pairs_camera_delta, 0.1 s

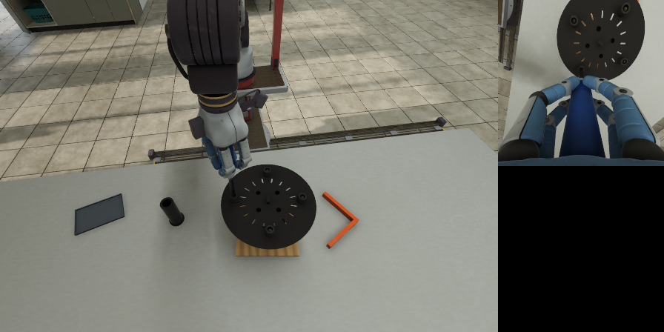R -44 -6 466, 2 62 78, 57 64 -52, 4, tips 18 -9 146, 18 11 146, -18 10 146, -18 -9 146. Base. Camera 672, -3 -62 -78

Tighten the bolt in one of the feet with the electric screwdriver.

position x=-2 y=+1 z=-1 rotation rx=+0.2 ry=+5.6 rz=+7.1 grip=-4 thumb thumb_x=-3 thumb_y=+16 thumb_z=-8 index index_x=+4 index_y=-24 index_z=-13 middle middle_x=+4 middle_y=-25 middle_z=-14 ring ring_x=+4 ring_y=+25 ring_z=-15 | base forward=+0 left=+0 turn_left=+0.0
